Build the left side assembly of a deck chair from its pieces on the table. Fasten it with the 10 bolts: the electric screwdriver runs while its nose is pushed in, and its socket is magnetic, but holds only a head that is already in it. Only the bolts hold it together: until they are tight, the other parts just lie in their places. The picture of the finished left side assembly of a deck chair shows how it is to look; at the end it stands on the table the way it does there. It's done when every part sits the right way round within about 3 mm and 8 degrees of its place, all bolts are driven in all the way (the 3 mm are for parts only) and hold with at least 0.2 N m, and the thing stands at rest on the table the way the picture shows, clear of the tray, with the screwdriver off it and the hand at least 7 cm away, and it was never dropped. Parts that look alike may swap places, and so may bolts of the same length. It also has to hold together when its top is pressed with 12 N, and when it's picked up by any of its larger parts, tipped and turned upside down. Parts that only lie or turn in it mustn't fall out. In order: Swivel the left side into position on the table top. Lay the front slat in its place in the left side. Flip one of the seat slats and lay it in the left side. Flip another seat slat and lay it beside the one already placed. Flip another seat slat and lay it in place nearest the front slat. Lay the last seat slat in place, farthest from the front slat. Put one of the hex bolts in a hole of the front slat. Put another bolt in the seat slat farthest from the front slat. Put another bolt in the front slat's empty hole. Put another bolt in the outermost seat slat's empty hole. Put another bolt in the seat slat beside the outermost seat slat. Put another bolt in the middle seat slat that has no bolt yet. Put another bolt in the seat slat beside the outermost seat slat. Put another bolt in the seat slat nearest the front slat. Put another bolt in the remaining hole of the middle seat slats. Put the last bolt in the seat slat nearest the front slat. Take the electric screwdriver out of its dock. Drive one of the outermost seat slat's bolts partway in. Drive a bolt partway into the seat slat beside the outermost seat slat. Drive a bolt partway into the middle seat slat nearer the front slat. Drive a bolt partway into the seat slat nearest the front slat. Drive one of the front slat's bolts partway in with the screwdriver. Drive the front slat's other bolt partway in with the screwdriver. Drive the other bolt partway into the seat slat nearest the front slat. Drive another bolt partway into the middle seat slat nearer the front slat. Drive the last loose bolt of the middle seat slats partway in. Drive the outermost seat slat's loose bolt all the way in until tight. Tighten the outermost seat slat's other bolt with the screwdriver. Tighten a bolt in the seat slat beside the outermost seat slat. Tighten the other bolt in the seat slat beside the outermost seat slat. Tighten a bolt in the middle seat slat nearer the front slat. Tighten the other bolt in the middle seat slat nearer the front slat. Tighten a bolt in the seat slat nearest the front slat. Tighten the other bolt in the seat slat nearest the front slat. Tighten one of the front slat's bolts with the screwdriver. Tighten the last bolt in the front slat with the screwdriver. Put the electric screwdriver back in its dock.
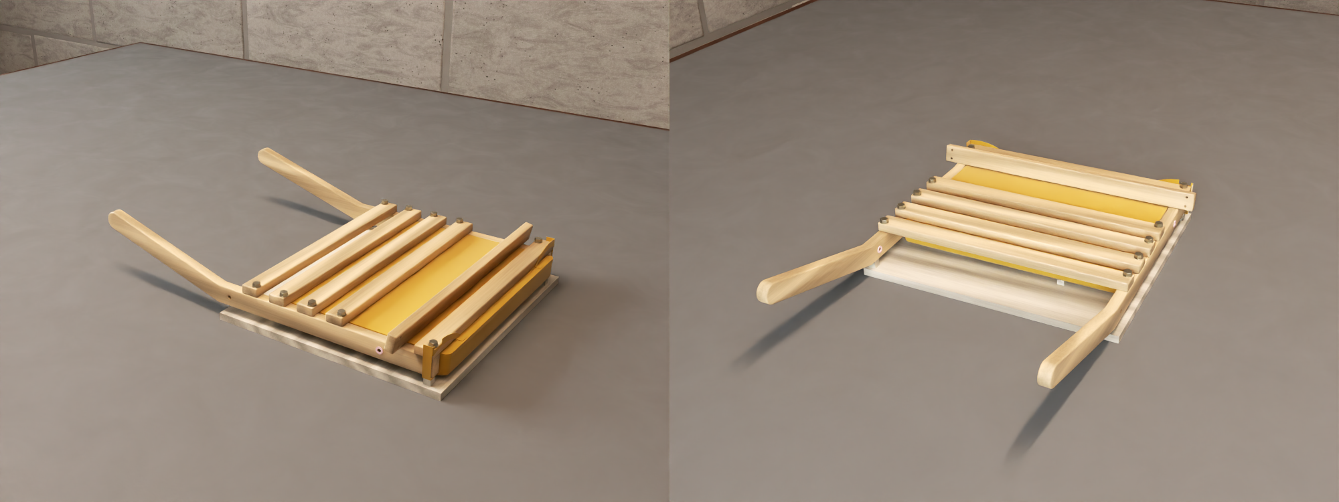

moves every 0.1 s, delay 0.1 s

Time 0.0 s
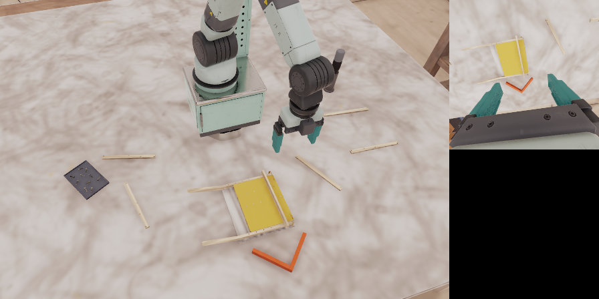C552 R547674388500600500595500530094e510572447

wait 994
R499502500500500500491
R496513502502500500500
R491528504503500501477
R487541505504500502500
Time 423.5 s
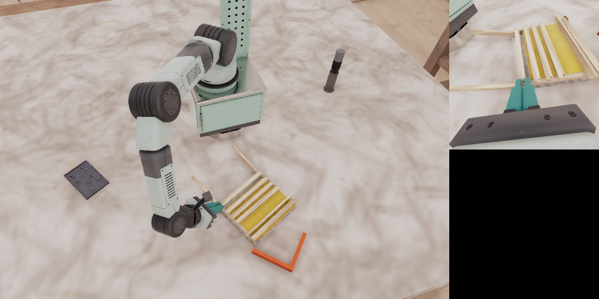C552 R496743377557562554569500427006e457641395

R500501500500501500514
R500500500500501500504
hold
hold
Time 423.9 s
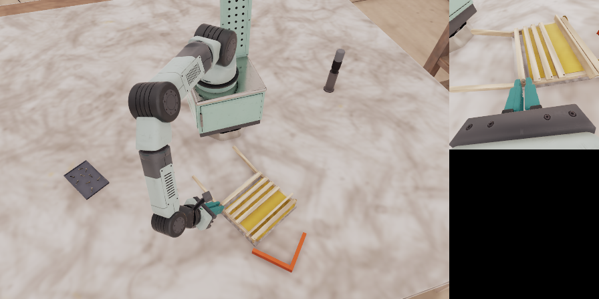C552 R496743377558562553568500427010e457641395

hold
R499497499
R498493498500500500505
R497489497
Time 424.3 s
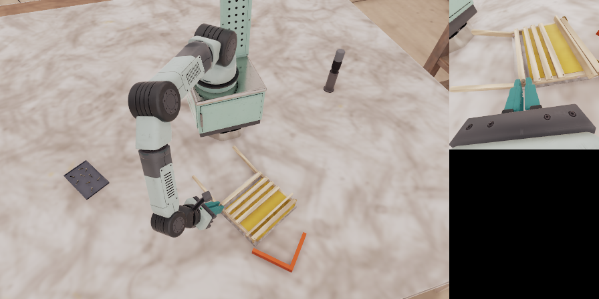C552 R496742377558562553568500427010e457641395

R496486497
R497489498
hold
R500499500
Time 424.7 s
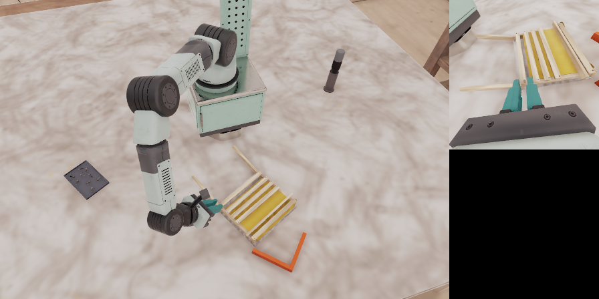C552 R495737376558562553568500427015e457637396

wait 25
R500500500499500502500
R500500500494500506500e502485503
R501501500490499510500
R500501499489500512500
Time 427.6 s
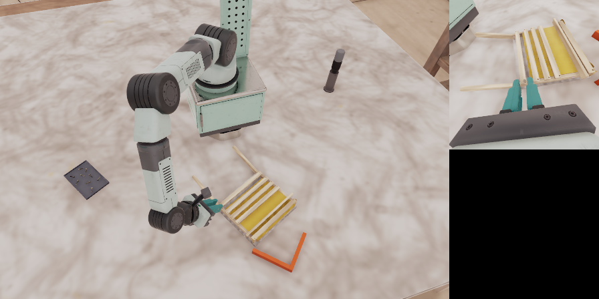C552 R495738376553569549568500427015e458631397

R500500499489500513500
R499499500489500513500
R499500500488500512500
R500501500488500513500
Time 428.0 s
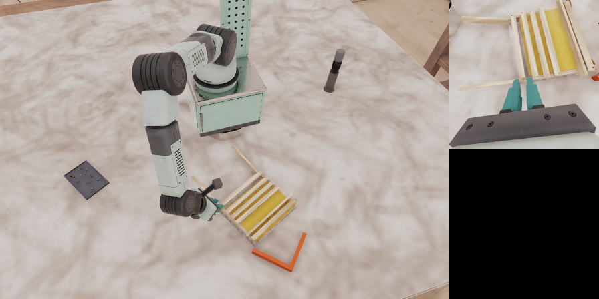C552 R495738376538585536568500427015e465618399

R500501500489500513500
R500500500489500513500
R500499501489500512503
R500499500489500512500
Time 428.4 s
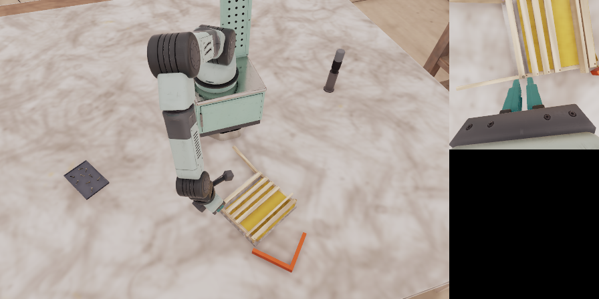C552 R494738376523595522568500427015e474611401

R500500500488500513500
R500500500489500512496
R500499500491500510500
R500500500495500506500
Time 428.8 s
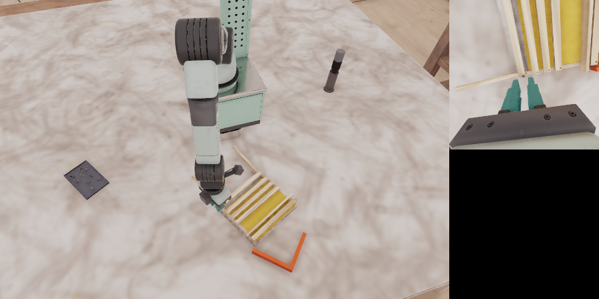C552 R494738376505600505568500427018e488604403

R500500500
hold
hold
hold
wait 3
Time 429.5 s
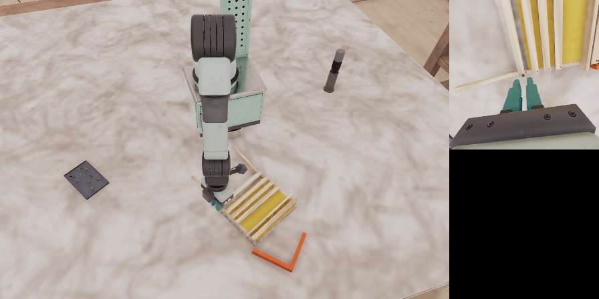C552 R494738376500600501568500427014e494603404

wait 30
R501503500
R502507501
R502508501
R501506500
R501504500
